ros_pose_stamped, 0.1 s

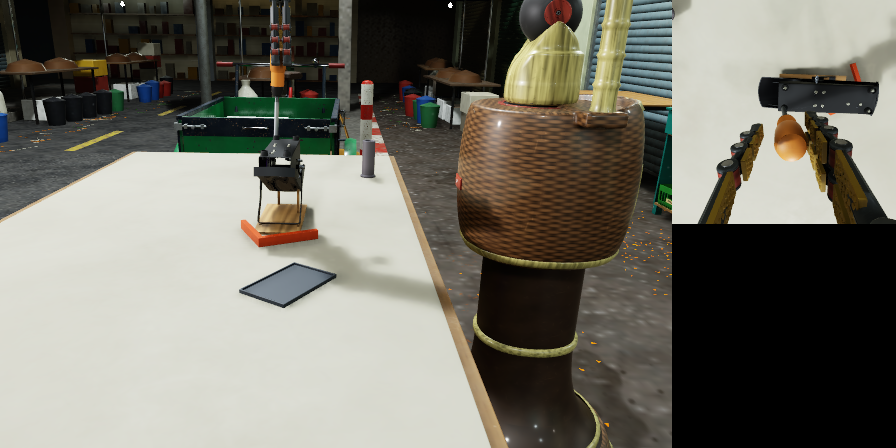R 625 -36 366, 0 0 -100, -9 100 0, 50. Base. Camera 455 1289 400, 3 -95 -31, -100 -3 1
pose: {position: {x: 0.6247, y: -0.0359, z: 0.3664}, orientation: {x: 0.044, y: -0.999, z: 0.000, w: 0.001}}
gripper: {position: 0.0503}
base: {forward: 0.0000, left: 0.0000, turn_left: 0.000}

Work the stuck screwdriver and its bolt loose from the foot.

pose: {position: {x: 0.6262, y: -0.0388, z: 0.3667}, orientation: {x: 0.133, y: -0.991, z: 0.000, w: 0.002}}
gripper: {position: 0.0499}
base: {forward: -0.0001, left: 0.0000, turn_left: 0.000}
